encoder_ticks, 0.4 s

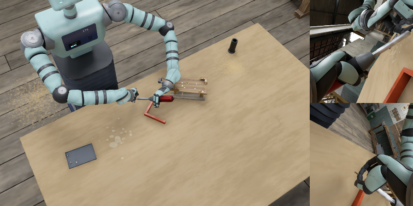R joints 83 17 -82 71 128 -58 -66, 438 136 54, 18 19 -97, -68 74 2, 0, tips 15 34 90, 16 44 91, 5 38 53. L joints 39 61 -46 87 -23 36 50, 562 198 104, 50 -53 -69, -18 71 -68, 0, tips 12 -35 102, 17 -39 103, 4 -34 101. Torso joints 222. Base. Camera 1260 -231 1492, -44 27 -86, 51 86 0
2988,2239,1119,2860,3500,1391,1294,0,15,34,90,16,44,91,5,38,53,2489,2738,1525,3036,1784,2454,2616,0,12,-35,102,17,-39,103,4,-34,101,222,0,0,2048

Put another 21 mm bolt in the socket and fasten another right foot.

2937,2234,1181,2821,3560,1341,1180,0,16,38,88,17,39,87,5,38,53,2491,2742,1523,3039,1784,2451,2620,0,18,-57,91,15,-19,91,4,-32,99,222,0,0,2048
